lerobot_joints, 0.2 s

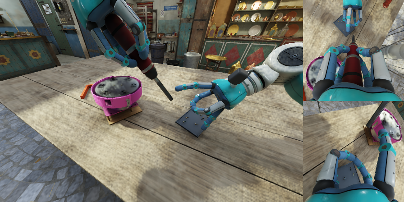R joints 24 23 -21 100 79 -83 43, 401 -77 119, -9 80 -59, 99 -1 -17, 0, tips 0 -5 111, 75 0 122, 0 6 111, -84 0 118. L joints 100 61 -95 125 -81 36 -46, 375 66 266, 7 -56 -83, -62 -68 40, 23, tips 0 18 122, 20 0 123, 0 -18 122, -17 0 123. Torso joints 468. Base. Head 7 37. Camera 163 11 315, 80 10 -60, 13 -99 0
{"right_j1.pos": 23.7, "right_j2.pos": 23.4, "right_j3.pos": -21.3, "right_j4.pos": 99.9, "right_j5.pos": 79.4, "right_j6.pos": -82.7, "right_j7.pos": 43.1, "right_grip.pos": 0, "right_thumb_x.pos": 0.0, "right_thumb_y.pos": -4.7, "right_thumb_z.pos": 111.0, "right_index_x.pos": 75.0, "right_index_y.pos": 0.0, "right_index_z.pos": 122.3, "right_middle_x.pos": 0.0, "right_middle_y.pos": 5.8, "right_middle_z.pos": 111.1, "right_ring_x.pos": -83.6, "right_ring_y.pos": 0.0, "right_ring_z.pos": 118.5, "left_j1.pos": 99.9, "left_j2.pos": 60.8, "left_j3.pos": -95.5, "left_j4.pos": 125.4, "left_j5.pos": -80.6, "left_j6.pos": 35.6, "left_j7.pos": -46.5, "left_grip.pos": 18, "left_thumb_x.pos": 0.0, "left_thumb_y.pos": 18.1, "left_thumb_z.pos": 121.9, "left_index_x.pos": 20.2, "left_index_y.pos": 0.0, "left_index_z.pos": 122.6, "left_middle_x.pos": 0.0, "left_middle_y.pos": -18.3, "left_middle_z.pos": 122.3, "left_ring_x.pos": -16.7, "left_ring_y.pos": 0.0, "left_ring_z.pos": 122.7, "t1.pos": 467.8, "forward.pos": 0.0, "left.pos": 0.0, "turn_left.pos": 0.0, "pan.pos": 7.2, "tilt.pos": 36.7}

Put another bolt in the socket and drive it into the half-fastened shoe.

{"right_j1.pos": 22.6, "right_j2.pos": 22.7, "right_j3.pos": -20.3, "right_j4.pos": 99.2, "right_j5.pos": 81.4, "right_j6.pos": -81.9, "right_j7.pos": 41.2, "right_grip.pos": 0, "right_thumb_x.pos": 0.0, "right_thumb_y.pos": 3.7, "right_thumb_z.pos": 103.2, "right_index_x.pos": 75.8, "right_index_y.pos": 0.0, "right_index_z.pos": 121.9, "right_middle_x.pos": 0.0, "right_middle_y.pos": -4.9, "right_middle_z.pos": 102.9, "right_ring_x.pos": -85.0, "right_ring_y.pos": 0.0, "right_ring_z.pos": 117.8, "left_j1.pos": 99.2, "left_j2.pos": 55.0, "left_j3.pos": -97.0, "left_j4.pos": 123.7, "left_j5.pos": -87.3, "left_j6.pos": 33.5, "left_j7.pos": -39.6, "left_grip.pos": 6, "left_thumb_x.pos": 2.0, "left_thumb_y.pos": -6.8, "left_thumb_z.pos": 105.0, "left_index_x.pos": -15.8, "left_index_y.pos": 8.0, "left_index_z.pos": 95.6, "left_middle_x.pos": 10.0, "left_middle_y.pos": 6.9, "left_middle_z.pos": 107.3, "left_ring_x.pos": 10.4, "left_ring_y.pos": 10.0, "left_ring_z.pos": 104.6, "t1.pos": 467.8, "forward.pos": -0.1, "left.pos": 0.0, "turn_left.pos": 0.0, "pan.pos": 7.1, "tilt.pos": 36.7}
